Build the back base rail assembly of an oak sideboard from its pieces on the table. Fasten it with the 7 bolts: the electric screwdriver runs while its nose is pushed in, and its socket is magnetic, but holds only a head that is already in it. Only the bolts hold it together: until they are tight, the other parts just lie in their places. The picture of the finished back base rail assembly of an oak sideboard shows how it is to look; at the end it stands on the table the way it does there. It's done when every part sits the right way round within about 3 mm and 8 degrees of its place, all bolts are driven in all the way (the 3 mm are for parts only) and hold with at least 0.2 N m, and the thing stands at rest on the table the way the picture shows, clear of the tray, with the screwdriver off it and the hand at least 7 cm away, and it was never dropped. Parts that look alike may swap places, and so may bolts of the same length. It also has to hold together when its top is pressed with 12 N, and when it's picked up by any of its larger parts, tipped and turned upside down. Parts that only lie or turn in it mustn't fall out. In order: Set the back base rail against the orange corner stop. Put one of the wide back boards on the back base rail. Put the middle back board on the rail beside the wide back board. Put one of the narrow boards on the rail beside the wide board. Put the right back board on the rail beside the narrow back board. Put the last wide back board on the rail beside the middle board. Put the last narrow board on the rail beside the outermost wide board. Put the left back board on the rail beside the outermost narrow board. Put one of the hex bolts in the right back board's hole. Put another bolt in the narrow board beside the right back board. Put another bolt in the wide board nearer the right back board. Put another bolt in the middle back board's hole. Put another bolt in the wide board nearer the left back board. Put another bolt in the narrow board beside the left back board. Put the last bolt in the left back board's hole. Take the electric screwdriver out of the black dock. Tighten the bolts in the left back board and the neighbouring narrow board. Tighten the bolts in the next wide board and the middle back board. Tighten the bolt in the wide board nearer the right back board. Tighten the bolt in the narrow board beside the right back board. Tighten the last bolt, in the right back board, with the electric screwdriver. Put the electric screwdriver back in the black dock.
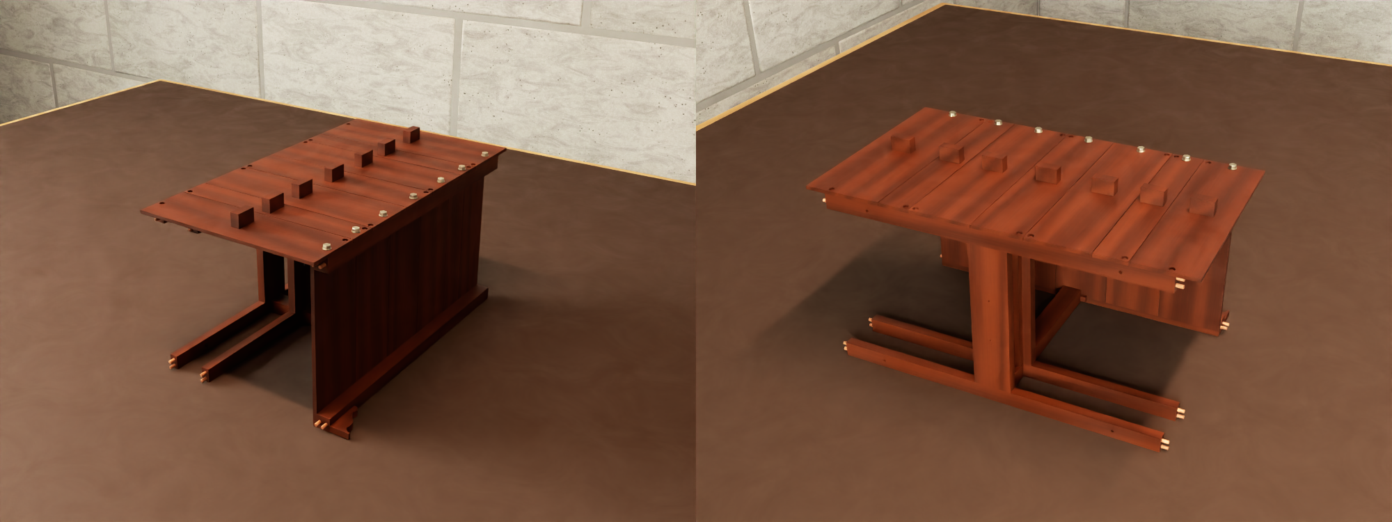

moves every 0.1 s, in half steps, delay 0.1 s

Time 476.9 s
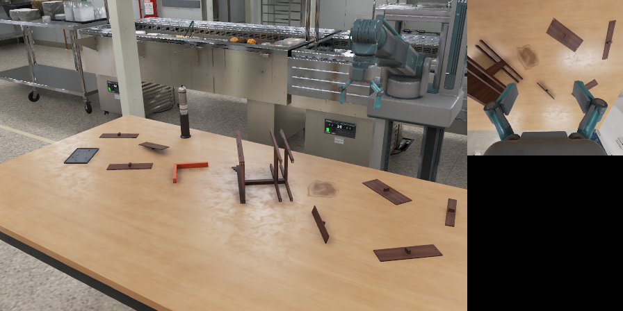C523 R598614604499600500585501447096e610565625

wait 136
B500498500
B500489500
B500475500
B500460500
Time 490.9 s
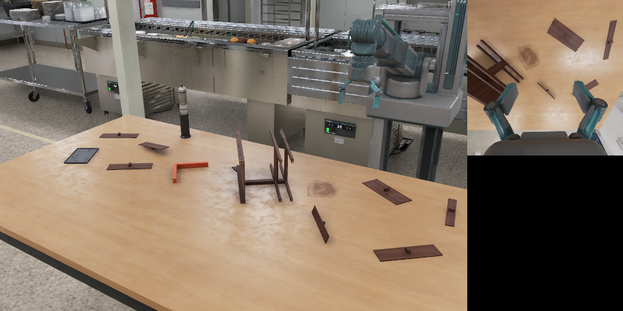C523 R597614605499600501585501447096e609565626

B499448500
B499441501
B500440501
B500445500
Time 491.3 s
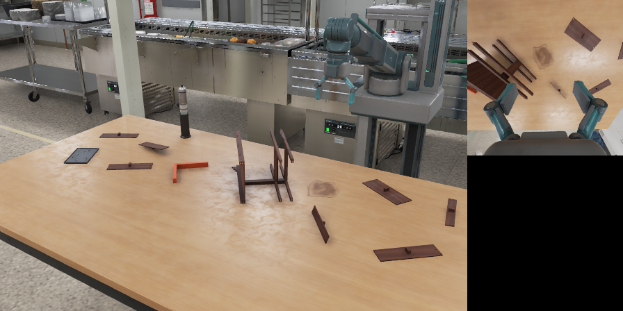C523 R581613616499600500585501447096e592565636

B499455500
B499468500
B500484500
hold
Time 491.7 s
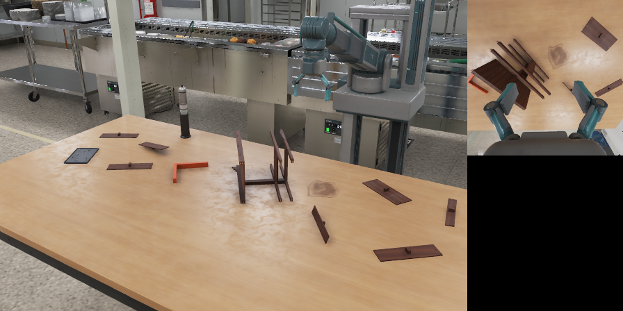C523 R563613627500600500585500447096e576565647

hold
hold
hold
hold
